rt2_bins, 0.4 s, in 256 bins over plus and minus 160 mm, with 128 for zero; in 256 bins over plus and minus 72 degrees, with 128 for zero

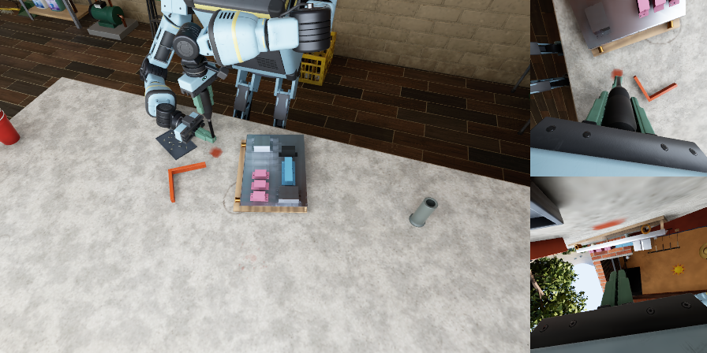R 471 4 81, 18 98 -9, -98 18 0, 2. L 472 11 234, 1 1 -100, 97 -23 1, 37. Base. Camera 1093 458 857, -55 -23 -81, -34 94 -3

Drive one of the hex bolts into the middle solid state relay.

0 128 128 128 128 128 128 255 131 130 128 128 128 128 192 128 128 128
